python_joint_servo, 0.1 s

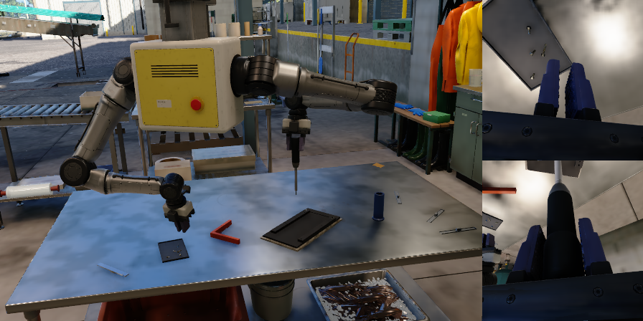R joints 56 67 -79 138 80 -91 70, 278 -273 344, -25 0 -97, 0 -100 0, 35. L joints -29 29 -70 121 -31 -80 70, 5 75 108, 23 -3 -97, -10 -100 0, 11. Torso joints 542. Base. Camera -1290 -655 819, 89 34 -31, 34 -94 -5
right.servo_j([0.976, 1.177, -1.379, 2.407, 1.399, -1.581, 1.217])
right.gripper.move(0.035)
left.servo_j([-0.503, 0.509, -1.230, 2.111, -0.547, -1.390, 1.223])
left.gripper.move(0.011)
torso.move(0.542)
base.move(0.000, 0.000, 0.000)

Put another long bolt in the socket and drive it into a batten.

right.servo_j([0.978, 1.177, -1.378, 2.407, 1.402, -1.581, 1.217])
right.gripper.move(0.000)
left.servo_j([-0.503, 0.510, -1.229, 2.112, -0.546, -1.389, 1.223])
base.move(-0.005, 0.011, -0.107)
